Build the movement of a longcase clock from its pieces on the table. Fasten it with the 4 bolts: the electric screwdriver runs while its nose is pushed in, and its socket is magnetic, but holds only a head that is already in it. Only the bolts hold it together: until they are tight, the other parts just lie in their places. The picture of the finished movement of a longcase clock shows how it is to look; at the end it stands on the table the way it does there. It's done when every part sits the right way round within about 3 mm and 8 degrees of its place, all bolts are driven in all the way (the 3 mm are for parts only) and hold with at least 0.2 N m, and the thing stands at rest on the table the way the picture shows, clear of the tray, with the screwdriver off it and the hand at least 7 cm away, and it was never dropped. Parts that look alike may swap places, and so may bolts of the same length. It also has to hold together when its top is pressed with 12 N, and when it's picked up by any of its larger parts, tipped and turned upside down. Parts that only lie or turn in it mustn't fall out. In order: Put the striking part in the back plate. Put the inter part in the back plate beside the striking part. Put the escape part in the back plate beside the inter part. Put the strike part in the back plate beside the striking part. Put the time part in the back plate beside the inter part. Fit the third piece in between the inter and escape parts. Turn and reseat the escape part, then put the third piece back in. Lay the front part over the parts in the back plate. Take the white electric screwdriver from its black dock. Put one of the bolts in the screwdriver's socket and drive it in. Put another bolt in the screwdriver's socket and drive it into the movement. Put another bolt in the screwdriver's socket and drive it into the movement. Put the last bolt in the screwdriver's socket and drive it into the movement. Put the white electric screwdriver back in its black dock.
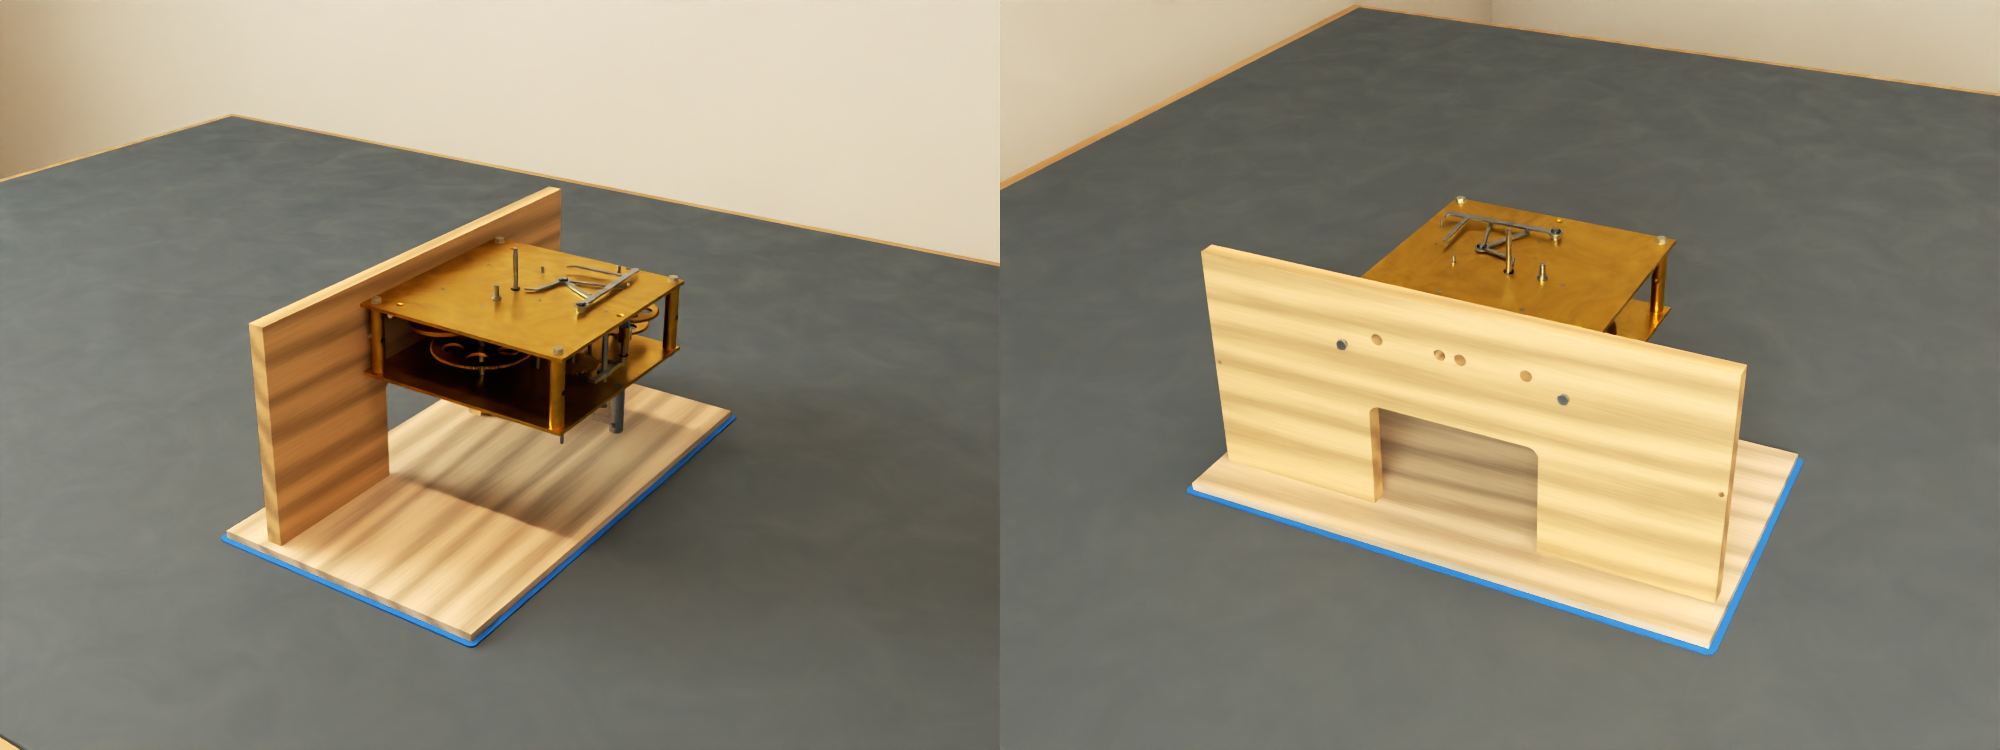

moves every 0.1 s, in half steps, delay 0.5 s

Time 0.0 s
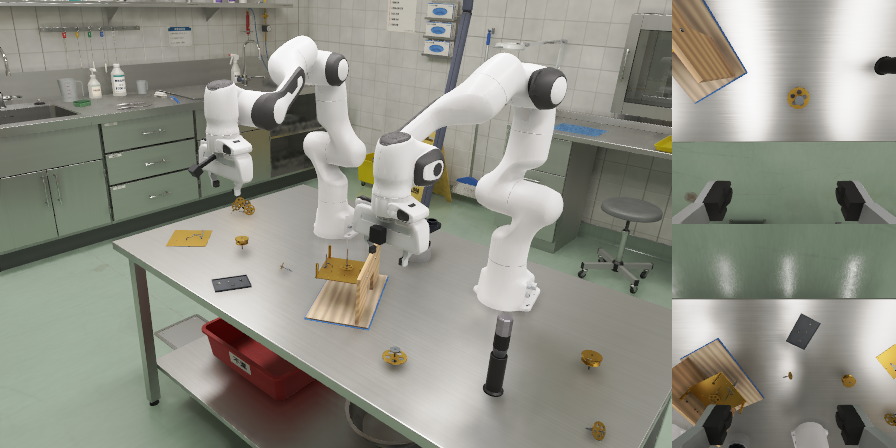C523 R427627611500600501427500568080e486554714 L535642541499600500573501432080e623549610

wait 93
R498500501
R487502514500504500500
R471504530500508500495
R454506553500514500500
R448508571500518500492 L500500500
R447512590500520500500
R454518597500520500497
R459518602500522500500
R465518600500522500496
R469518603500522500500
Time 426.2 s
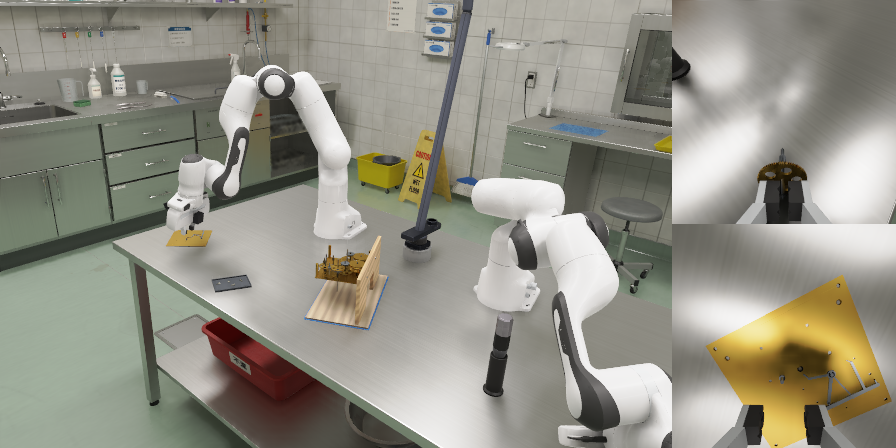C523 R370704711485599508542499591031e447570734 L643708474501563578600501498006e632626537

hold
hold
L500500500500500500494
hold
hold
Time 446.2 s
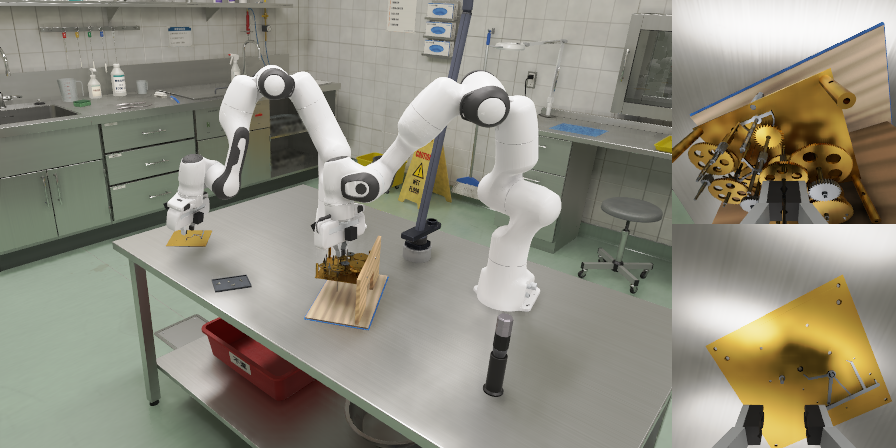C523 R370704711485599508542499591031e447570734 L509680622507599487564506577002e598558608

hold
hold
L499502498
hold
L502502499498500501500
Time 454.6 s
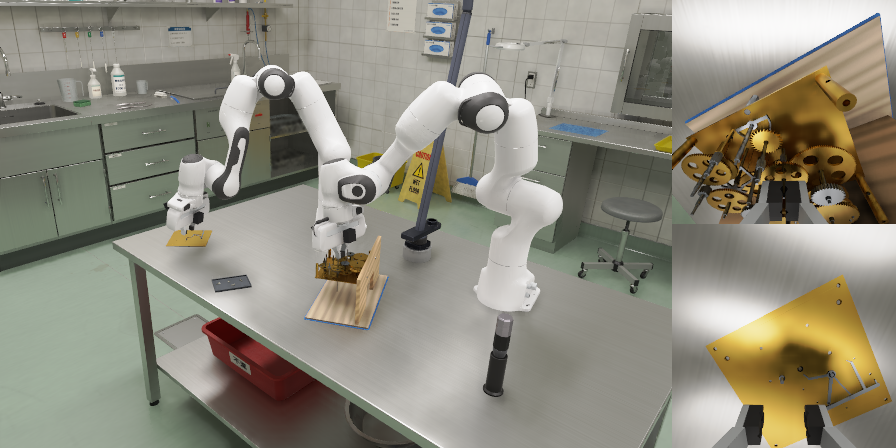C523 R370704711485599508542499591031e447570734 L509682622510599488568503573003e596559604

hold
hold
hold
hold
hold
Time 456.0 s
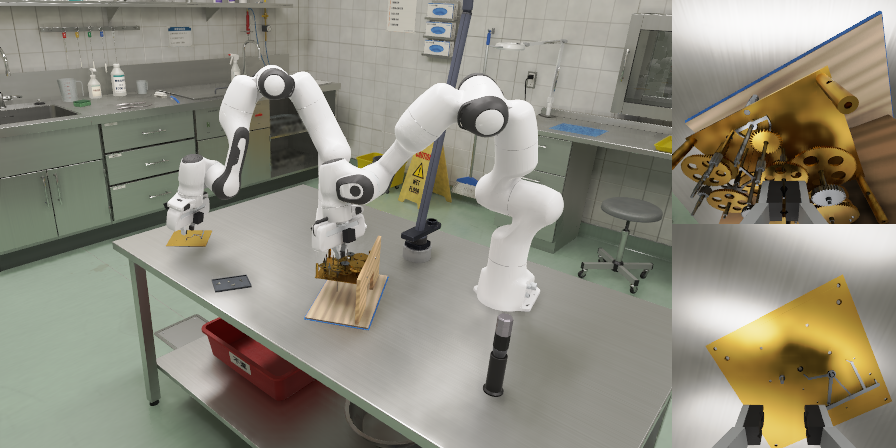C523 R370704711485599508542499591031e447570734 L509682622511599487568502573003e595561601

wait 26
L502502499501498502500
L502500499503496501500
L502500499503494501500
L500500500504494502500
L500502500503494501500
L500502500502494499500
L500500500501496497500
L500500500500496496500
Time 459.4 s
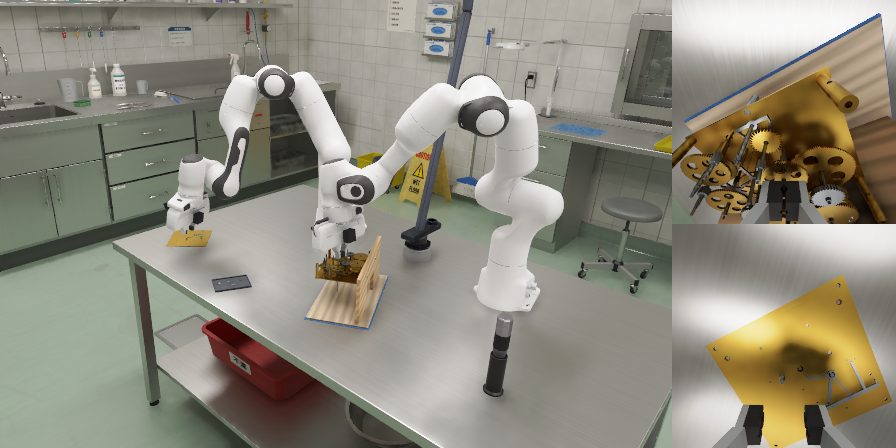C523 R370704711485599508542499591031e447570734 L509682622510599488567502574003e595560600

hold
L500502500501498497500
L500502500
hold
hold
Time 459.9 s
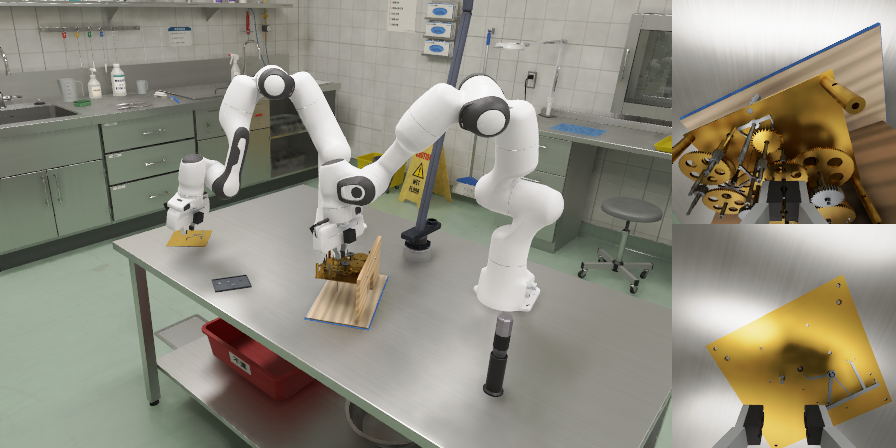C523 R370704711485599508542499591031e447570734 L509682622511599491563500577003e595560600

hold
hold
Le499504489
hold
hold
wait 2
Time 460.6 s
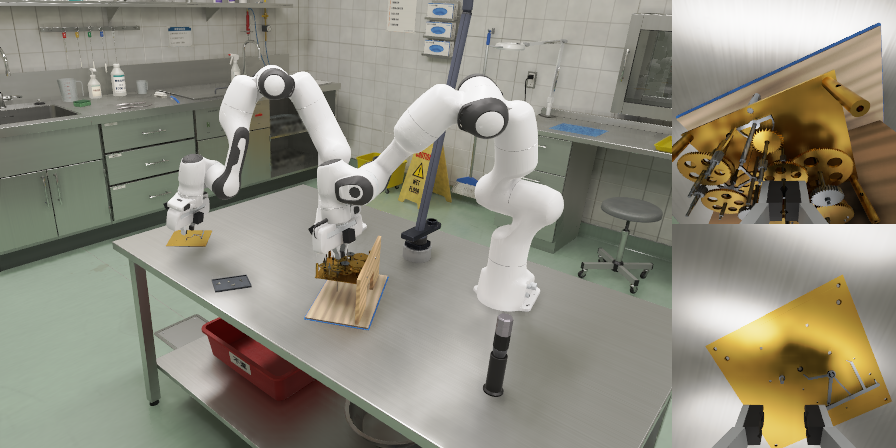C523 R370704711485599508542499591031e447570734 L509682622513599491562499578003e595561600

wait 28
L500500500500498500500
L500500500500494500500
L500500500500492500500
hold
hold
hold
hold
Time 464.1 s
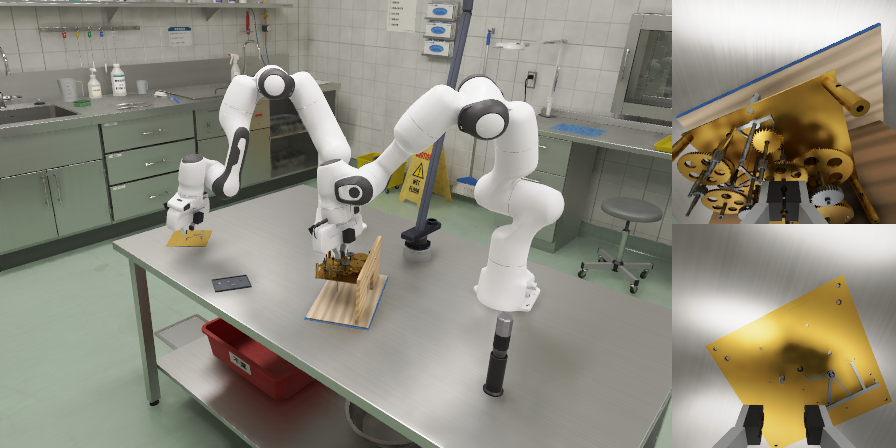C523 R370704711485599508542499591031e447570734 L509682622513599491562499579003e595561598

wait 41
L500502500
hold
hold
hold
hold
hold
hold
Le499504487
hold
hold
hold
hold
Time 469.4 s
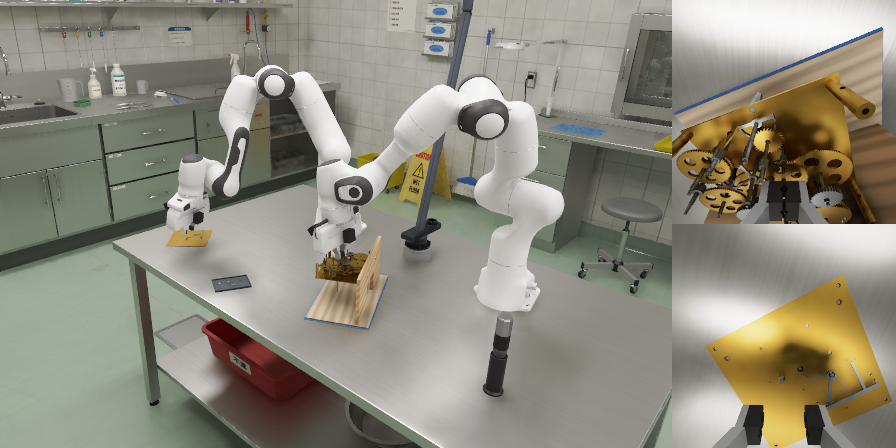C523 R370704711485599508542499591031e447570734 L509682622514599491559499581003e595561598

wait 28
L500502500500502500500
L500500500500510500500
L500500500500514500500
L500500500500510500500
hold
hold
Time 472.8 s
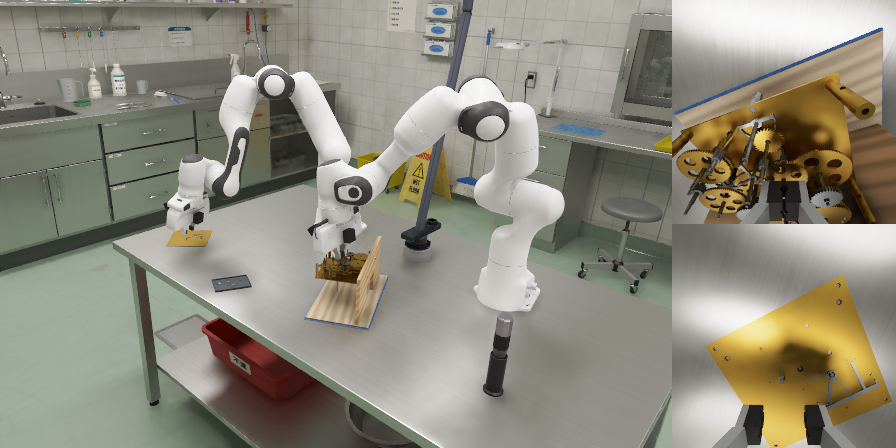C523 R370704711485599508542499591031e447570734 L509682622514599491559499581003e595562597

hold
hold
hold
hold
hold
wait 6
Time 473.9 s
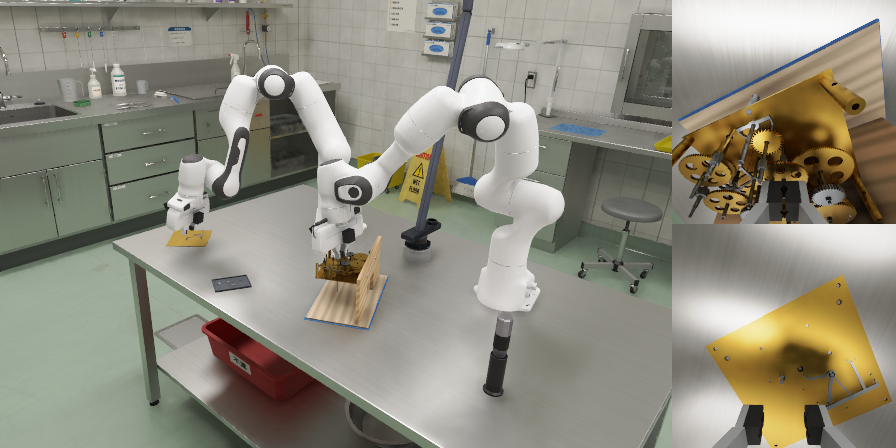C523 R370704711485599508542499591031e447570734 L509682622513599490565499576003e595562597

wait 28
L500502500500500500515
L501502502500500500506
hold
hold
hold
hold
hold
hold
L500500500501502502500
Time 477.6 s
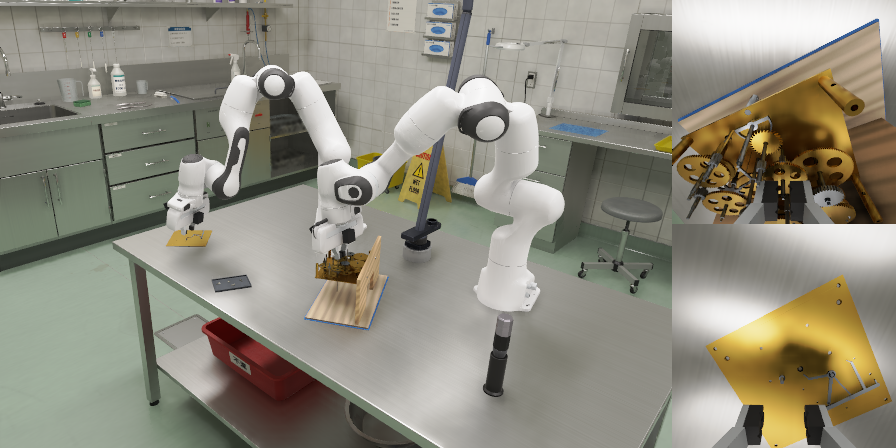C523 R370704711485599508542499591031e447570734 L509682622513599490565499576007e595562597

L500500500503506505500
L502500499507512508500
L499498498509520511500
L499498498510528513500e516498479
L500500500510534513500e516506459
L500502500509536511500e513518438
L500502500506536506500e507534418
L499502498503530501500e504546413
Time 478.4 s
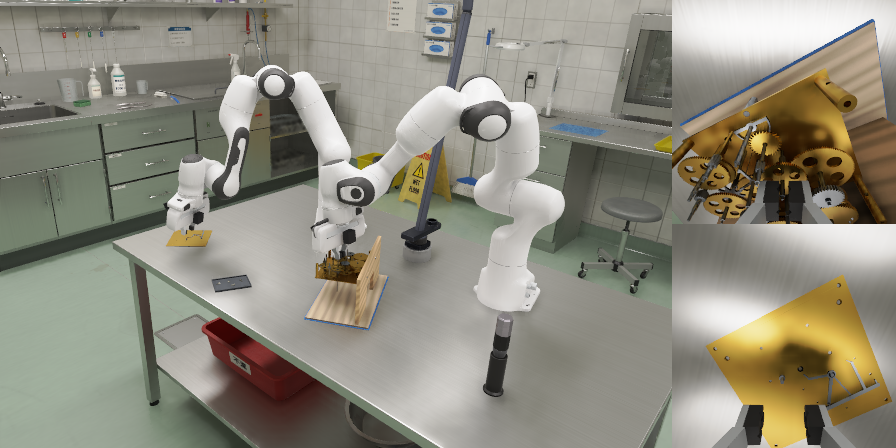C523 R370704711485599508542499591031e447570734 L509682622509599492568499573007e596561596

L499500498502520499500e502546426
L497498499500512500500e501534449
hold
L500500500500500500493
hold
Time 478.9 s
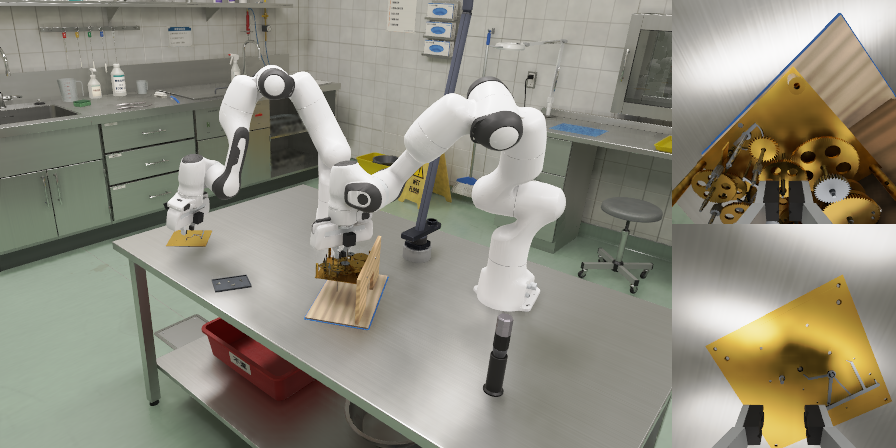C523 R370704711485599508542499591031e447570734 L509682622498600498587503549007e599564584

hold
hold
hold
hold
hold
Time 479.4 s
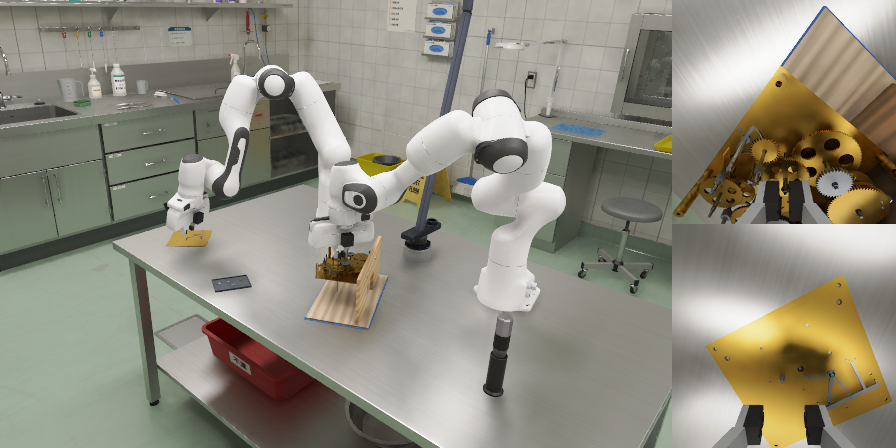C523 R370704711485599508542499591031e447570734 L509682621497600499592503539007e600571573

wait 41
L500496500e503504494
L501492502498500504500e507504492
L501492502497494506500
L503494501498486508500e509496500
L500496500498472505500
L500500500501460502500
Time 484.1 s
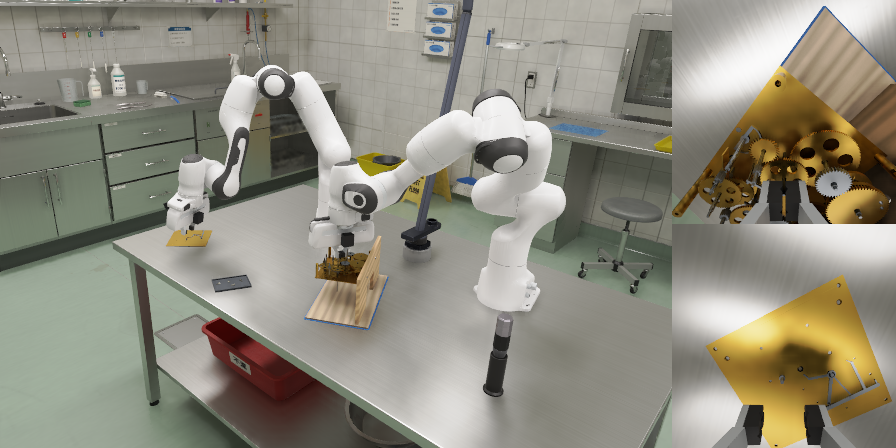C523 R370704711485599508542499591031e447570734 L509681621498600499592503540002e600571573

L501500502501450502500
R500500500 L502500499504442502500
L500498500504440502500
L499500498503438501500e497480536
L500500500501440502500
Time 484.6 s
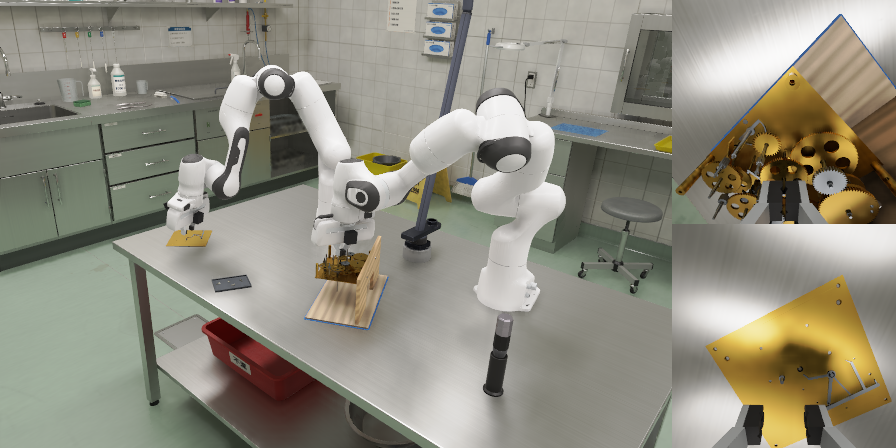C523 R370704711485599508542499591031e447570734 L509680622493600496584508553002e602570573

L500498500501442502500
L500498500503450501500
L500498500501460502500
L500500500501472502500
L501500502501480502500
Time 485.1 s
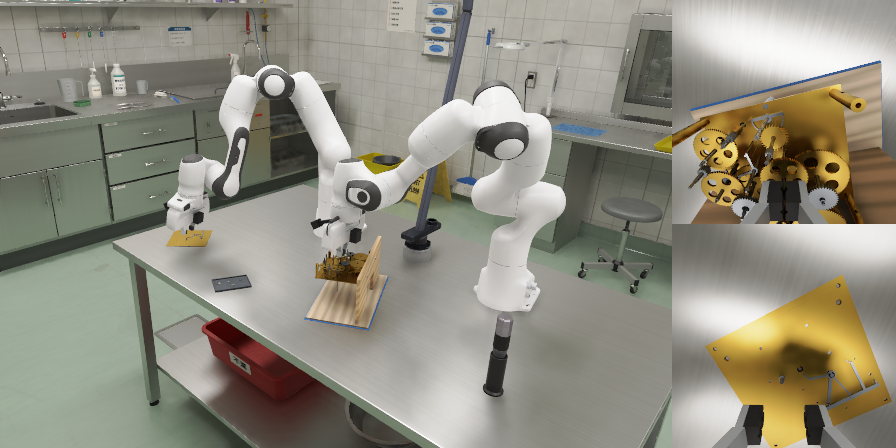C523 R370704711485599508542499591031e447570734 L509680622494600495544507590002e601566580

hold
L500500500500498500500
hold
hold
hold
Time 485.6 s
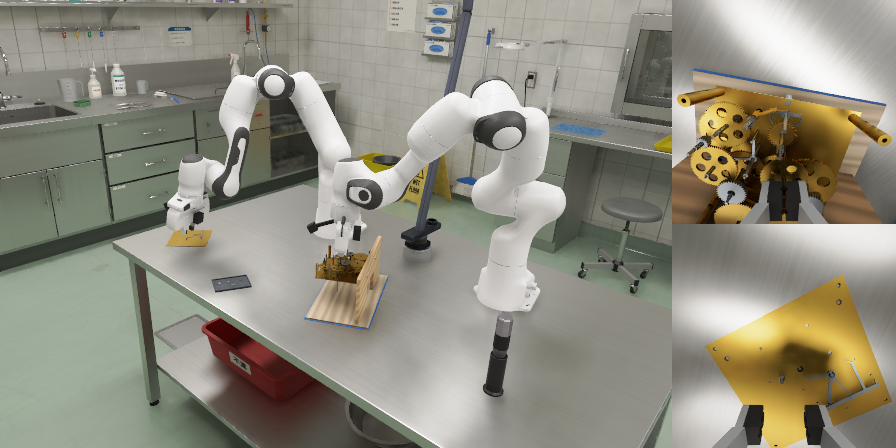C523 R370704711485599508542499591031e447570734 L509680622495600494507506600002e601563586

L500500500500498500500
hold
hold
hold
hold
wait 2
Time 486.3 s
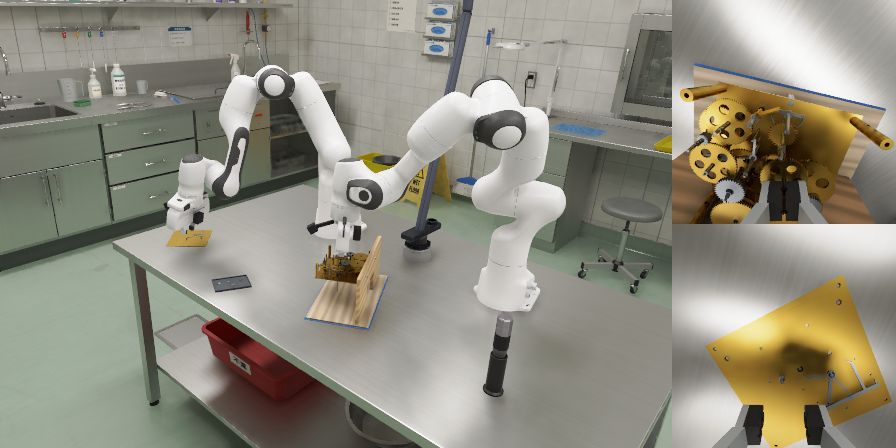C523 R370704711485599508542499591031e447570734 L509680622495600494503506600002e601562587

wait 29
L500500500502502499500
L501502502503502501500
L503504501
L500506500
L500504500
L500504500
hold
hold
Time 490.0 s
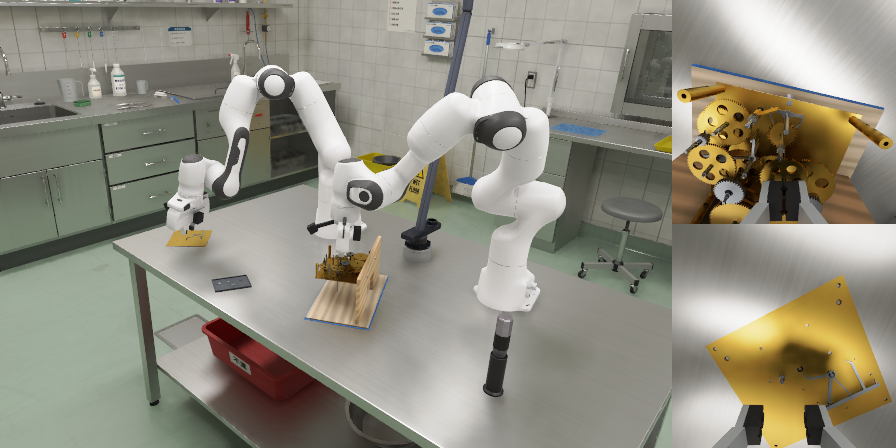C523 R370704711485599508542499591031e447570734 L509680622495600495504505600002e601563586

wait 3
L500502500499500498500
hold
L500500500502500499500
hold
L500502500503500501500
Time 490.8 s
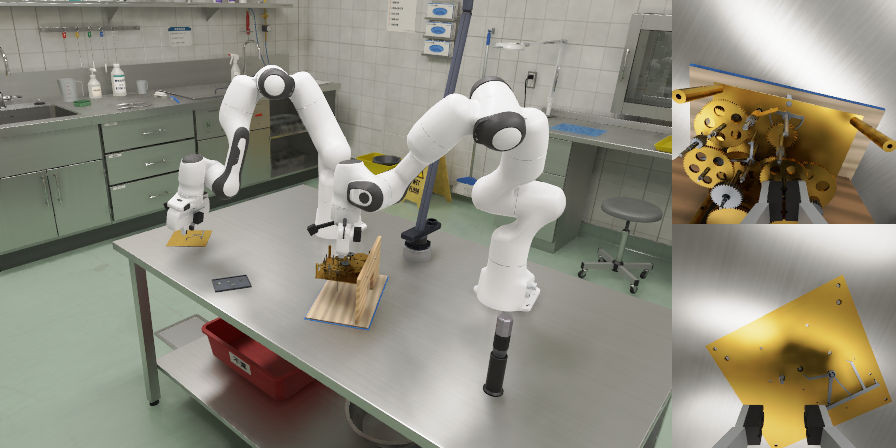C523 R370704711485599508542499591031e447570734 L509681622495600495504505600002e601563586

L500502500502500503500
L500502500500500504500
L500500500497500502500
L500500500496500500500
L500502500496500498500
